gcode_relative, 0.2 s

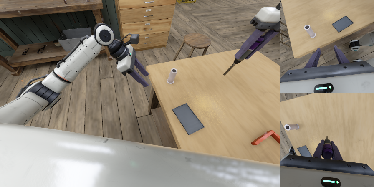R 596 -396 233, 0 0 -100, 5 -100 0, 29. L 479 31 136, 5 -57 -82, -100 -9 0, 60. Base. Camera 140 10 520, 54 8 -84, 14 -99 0

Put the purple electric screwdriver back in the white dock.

T1 G91 G1 X-1.1 Y8.8 Z1.0 A0.0 B0.0 C0.0 S0.0
